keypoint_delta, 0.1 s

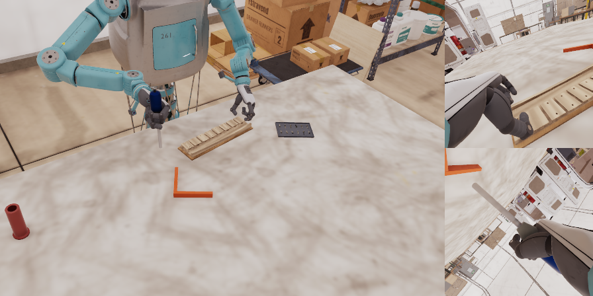R -165 782 1039, -8 2 -100, 100 -3 -8, 0, tips 37 65 101, 20 34 73, 5 33 73. L 131 1011 1405, -24 91 -35, -65 11 75, 30, tips 16 -16 107, 16 -78 107, 7 -44 74. Base. Camera 1060, 4 64 77, 100 -6 0

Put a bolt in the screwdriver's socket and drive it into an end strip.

R499499500500501500500501500t498506496i502512481m501509480 L499500500498500503504499497t500500500i500500500m500500500 B500544500
